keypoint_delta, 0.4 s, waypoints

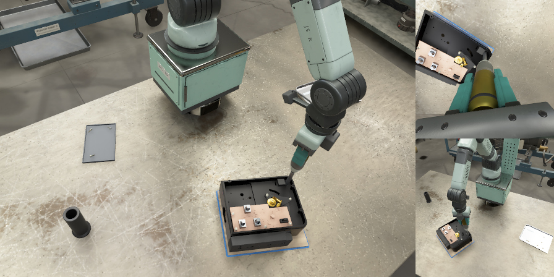R 279 607 424, 4 100 5, 64 -7 76, 33. Camera 829, 6 80 60, 100 -8 0

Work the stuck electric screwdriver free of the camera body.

R496501498525498528482502477
